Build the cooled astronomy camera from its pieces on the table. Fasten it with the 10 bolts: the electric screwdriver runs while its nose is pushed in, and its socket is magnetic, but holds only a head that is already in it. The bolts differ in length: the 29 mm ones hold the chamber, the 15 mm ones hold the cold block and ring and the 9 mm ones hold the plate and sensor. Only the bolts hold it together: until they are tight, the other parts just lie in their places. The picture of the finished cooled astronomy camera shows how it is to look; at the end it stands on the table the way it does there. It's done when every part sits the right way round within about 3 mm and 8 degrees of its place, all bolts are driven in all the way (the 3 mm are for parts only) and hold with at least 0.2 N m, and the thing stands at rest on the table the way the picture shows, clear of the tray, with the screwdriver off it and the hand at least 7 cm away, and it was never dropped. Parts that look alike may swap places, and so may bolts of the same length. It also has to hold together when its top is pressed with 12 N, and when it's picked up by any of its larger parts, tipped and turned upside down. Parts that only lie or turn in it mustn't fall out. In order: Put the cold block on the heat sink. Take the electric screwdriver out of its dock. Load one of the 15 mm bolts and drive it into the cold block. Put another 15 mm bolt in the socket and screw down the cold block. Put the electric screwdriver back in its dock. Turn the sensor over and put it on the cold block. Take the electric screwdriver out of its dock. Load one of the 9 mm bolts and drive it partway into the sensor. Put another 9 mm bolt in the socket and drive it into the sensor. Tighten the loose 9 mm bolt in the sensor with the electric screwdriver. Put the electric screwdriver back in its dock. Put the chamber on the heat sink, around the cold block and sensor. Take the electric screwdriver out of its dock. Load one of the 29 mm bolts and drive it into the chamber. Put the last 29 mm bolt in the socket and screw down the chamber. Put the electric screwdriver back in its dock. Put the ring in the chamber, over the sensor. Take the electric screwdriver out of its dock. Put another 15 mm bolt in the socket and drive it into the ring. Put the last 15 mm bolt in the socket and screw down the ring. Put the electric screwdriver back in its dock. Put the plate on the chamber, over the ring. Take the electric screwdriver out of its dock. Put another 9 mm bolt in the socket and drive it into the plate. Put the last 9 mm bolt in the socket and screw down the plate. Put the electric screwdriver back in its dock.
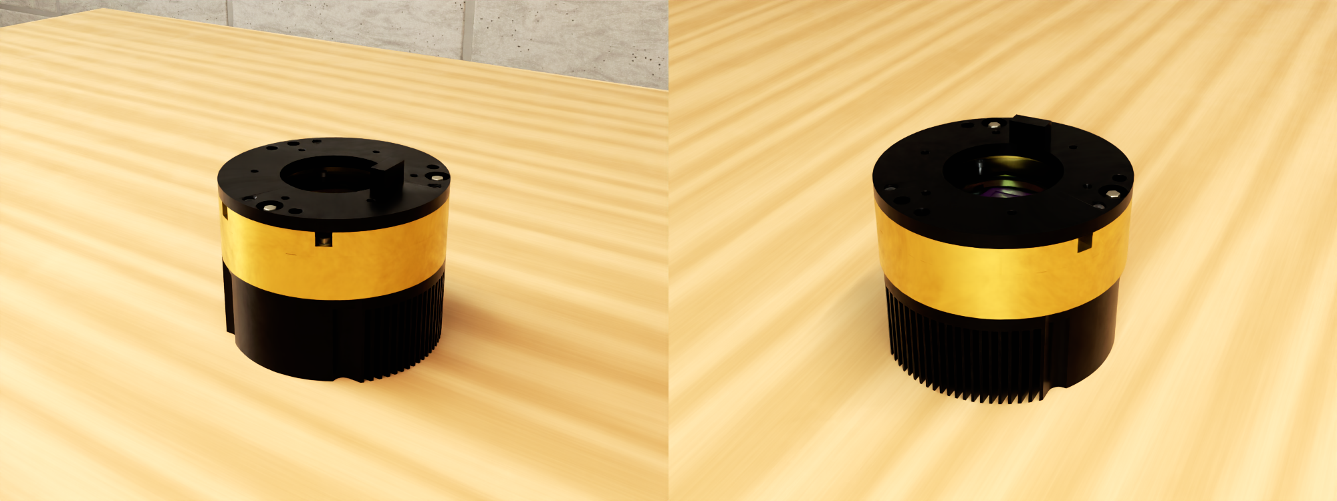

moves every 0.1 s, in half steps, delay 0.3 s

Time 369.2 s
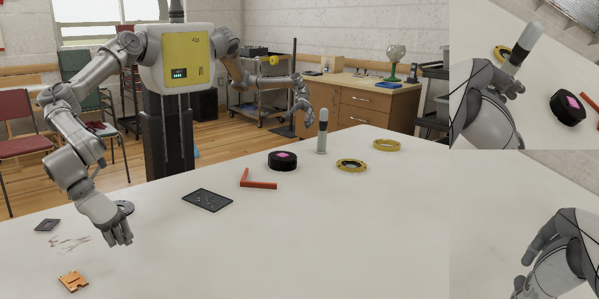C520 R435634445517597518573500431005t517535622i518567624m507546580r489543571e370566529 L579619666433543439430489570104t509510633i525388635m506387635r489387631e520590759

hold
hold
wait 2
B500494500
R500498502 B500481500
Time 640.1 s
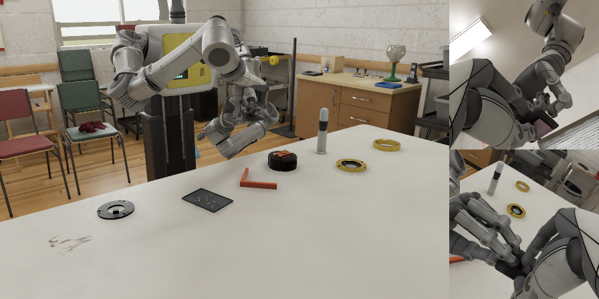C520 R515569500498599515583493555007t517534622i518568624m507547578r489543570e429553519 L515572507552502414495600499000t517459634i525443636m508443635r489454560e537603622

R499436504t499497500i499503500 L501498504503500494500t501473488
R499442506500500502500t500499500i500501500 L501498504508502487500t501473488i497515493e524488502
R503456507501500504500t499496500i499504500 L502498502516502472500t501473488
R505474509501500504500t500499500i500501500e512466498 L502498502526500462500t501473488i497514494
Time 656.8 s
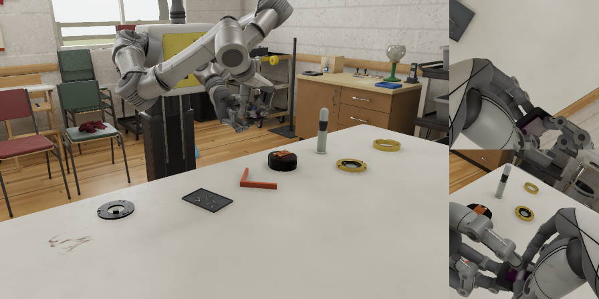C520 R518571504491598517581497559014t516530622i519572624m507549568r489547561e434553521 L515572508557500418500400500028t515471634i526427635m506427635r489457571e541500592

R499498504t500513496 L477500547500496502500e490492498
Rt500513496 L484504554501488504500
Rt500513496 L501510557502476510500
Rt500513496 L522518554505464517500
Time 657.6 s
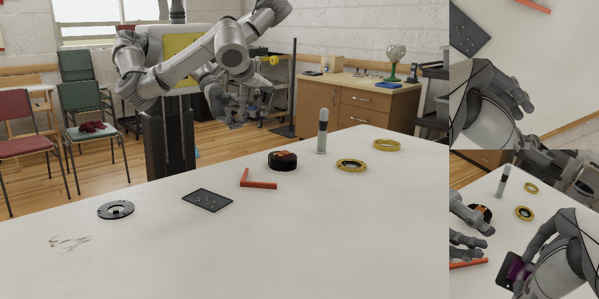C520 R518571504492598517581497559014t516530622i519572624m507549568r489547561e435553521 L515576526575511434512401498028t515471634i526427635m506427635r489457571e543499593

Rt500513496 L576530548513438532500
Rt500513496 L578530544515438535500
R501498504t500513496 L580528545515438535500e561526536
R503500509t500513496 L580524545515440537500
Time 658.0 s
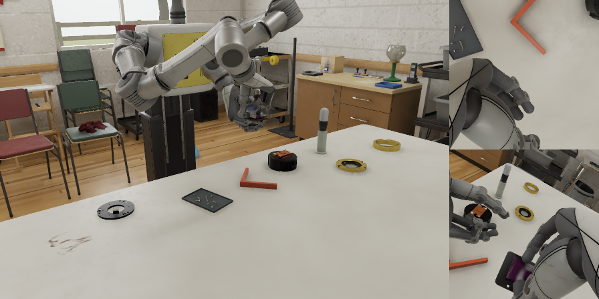C520 R518571504492598517581497559014t516530622i519572624m507549568r489547561e434553521 L532583537590534474535406500028t515471634i526427635m506427635r489457571e554504598

R507506519t500513496 L580524547515442537500
R513516534t500513496 L581528549516442539500
R521528550500500502500t500513496 L583532549514442539500
R526538565502500502500t500513496 L585534550514444539500e556542555
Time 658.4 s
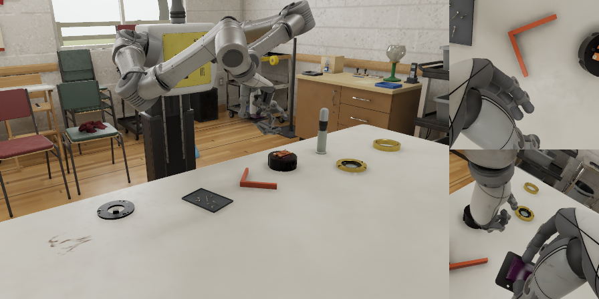C520 R519572506492598517581497559014t516530622i519572624m507549568r489547561e434554521 L548590548580557517556418510028t515471634i526427635m506427635r489457571e568509607

R527542575502500502500t500513496 L589534550512444540500
R526540579502498502500t500513496 L587532550510446540500
R526540579502498502500t500513496 L587534552510446542500
R526542579t500513496 L587534554510446542500e533556550
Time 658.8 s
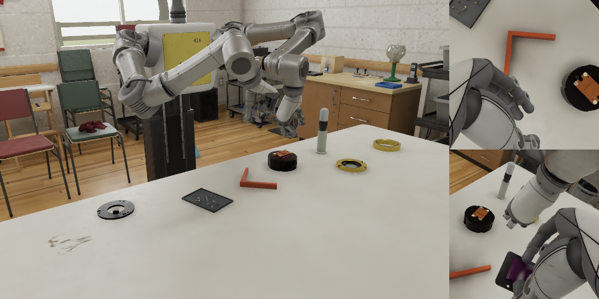C520 R523579516490598518581498559014t516530622i519572624m507549568r489547561e435559523 L563598559551571548569433526028t515471634i526427635m506427635r489457571e578515616

R528542579502500502500t500513496e521540523 L586534556508446542500
R528540581504500503500t501513496 L584534558504446541500e522560544
R528544579t501513496e526540526 L581534555502450539500
R531540576502498500500t501513496 L572526547501456533500e505552519
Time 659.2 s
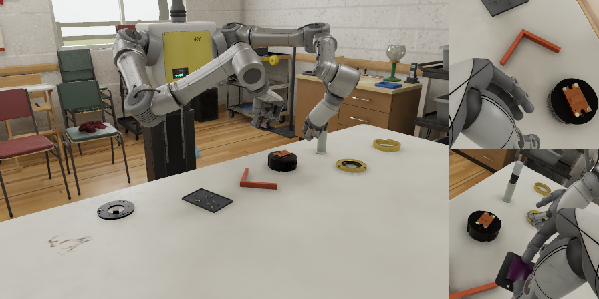C520 R530589535488598518580499560014t516530622i519572624m507549568r489547561e438570528 L582606572498576565571455555028t515471634i526427635m506427635r489457571e590529633

R527548575502498502500t501513496 L549524538502468525500
R529540571t501513496 L531510523500480514500
R527544577502500500500t501513496 L512508514501490506500
R526542579504500501500t501513496i501486494
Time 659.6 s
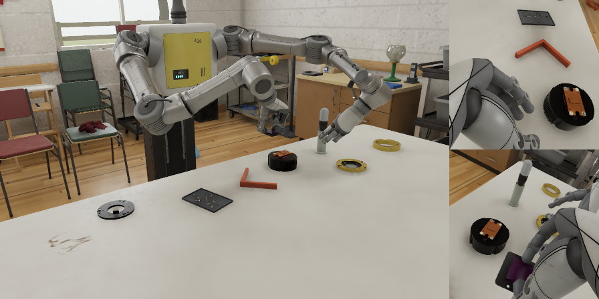C520 R536597549486597519580499560014t516530622i519572624m507549568r489547561e442576533 L594612581461570560560470574028t515471634i526427635m506427635r489457571e593538639

R525542577502500502500t501513496
R525542577t501513496e526514526
R527542577502498500500t501513496e525504520
R529542577502498500500t501513496
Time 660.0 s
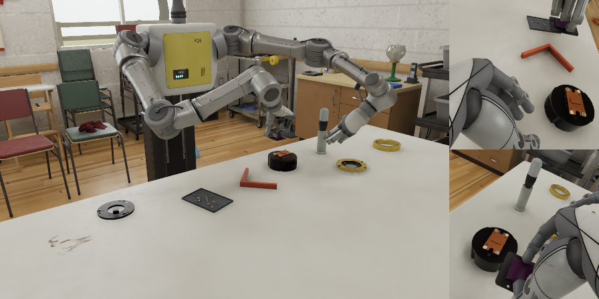C520 R542607565484596521580500561014t516530622i518572624m507549568r489547561e447582540 L597613583454568557556473578028t515471634i526427635m506427635r489457571e593541641

R527544577502500502500t501513496
R527544577t501513496
R522544566502500500500t501513496
R518540553t501513496
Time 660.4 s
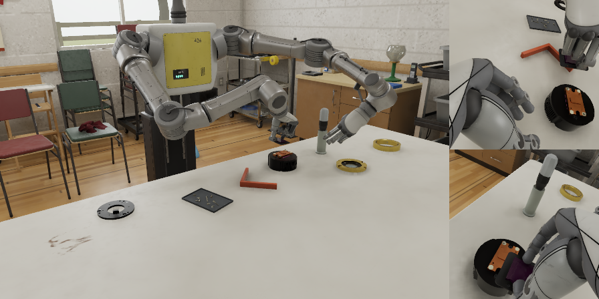C520 R549617582482596522579501561014t516530622i518572624m507549568r489547561e453585545 L597613583454568557556472578028t515471634i526427635m506427635r489457571e593541640

R511536536t501513496
R505532521t501513496
R500524510500500500500t501513496
R498514502t501513496
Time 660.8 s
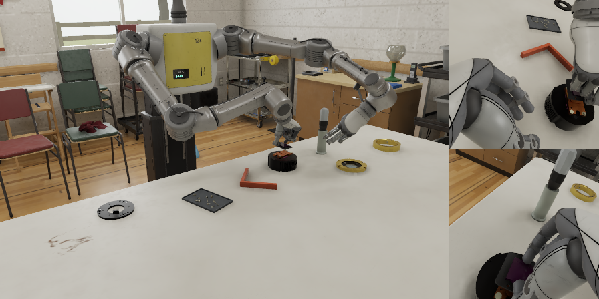C520 R554627596481595523579501562014t516530622i518572624m507549568r489547561e459590555 L597613583454568557556472578028t515471634i526427635m506427635r489457571e593541640

R498506500t501513496
Rt501513496
Rt501513496
Rt501513496
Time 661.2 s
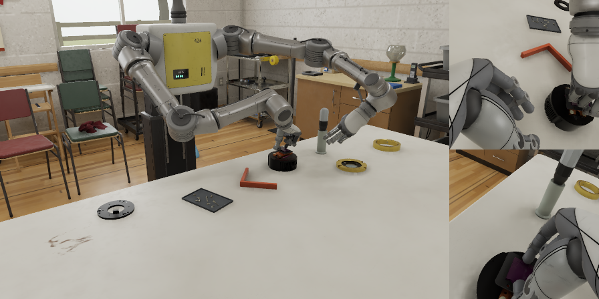C520 R554631597480595523579502562014t516530622i518572624m507549568r489547561e460591557 L597613583454568557556472578028t515471634i526427635m506427635r489457571e593541640

Rt501513496
Rt501513496
Rt501513496
Rt501513496
Rt501513496
Rt501513496
Rt501513496
Rt501513496
Rt501513496
Rt501513496
Rt501513496
Rt501513496
Rt500513496
Rt500513496
Rt500513496
Rt500513496
Rt500513496
Rt500513496
Rt500513496
Rt500513496
Rt500513496
Rt500513496
Rt500513496
Rt500513496
Rt500513496
Rt500513496
Rt500513496
Rt500513496
Rt500513496
Rt500513496
Rt500513496
Rt500513496
Rt500513496
Rt500513496
Rt500513496
Rt500513496
Rt500513496
Rt500513496
Rt500513496
Rt500513496
Rt500513496
Rt500513496
Rt500513496
Rt500513496
Rt500513496
Rt500513496
R496498501500500498500t500513496
R494500501499500492500t500513496
R492500499498500488500t500513496
R490502498498500486500t500513496
R492504499498500488500t500513496
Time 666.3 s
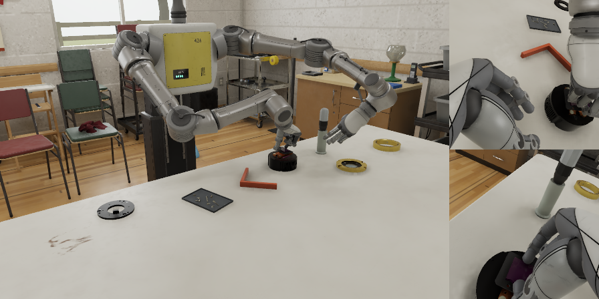C520 R554631597482596523579501562014t516530622i518572624m507549568r489547561e458592557 L597614583454568557556472578028t515471634i526427635m506427635r489457571e593541640

R496504501497498491500t500513496
R498504502t500513496
R498504502500500500500t500513496
Rt500513496
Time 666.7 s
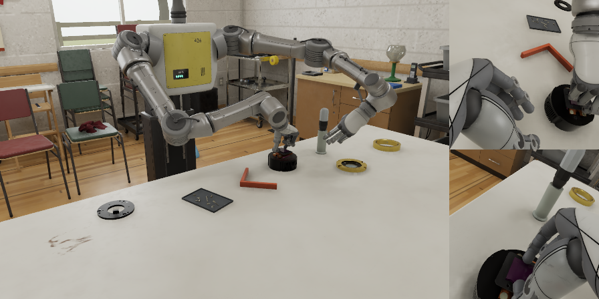C520 R554632596490597521579495562014t516530622i518572624m507549568r489547561e455595556 L597613583454568557556472578028t515471634i526427635m506427635r489457571e593541640

Rt500513496
Rt500513496
Rt500513496
Rt499513496
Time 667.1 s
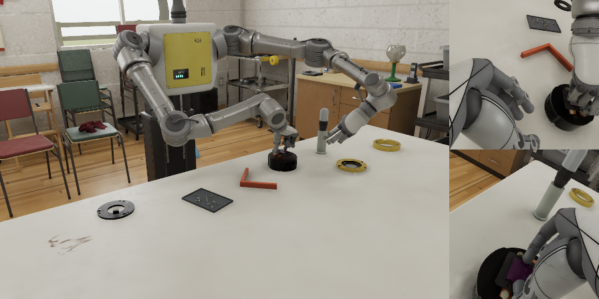C520 R554633596491597521578494562014t516530622i518572624m507549568r489547561e454595557 L597614583454568557556472578028t515471634i526427635m506427635r489457571e593541640

Rt499513496
Rt499513496
Rt499513496
Rt499513496
Rt499513496
Rt499513496
Rt499513496
Rt499513496i503486494
Rt499513496
Rt499513496
Rt499513496
Rt499513496
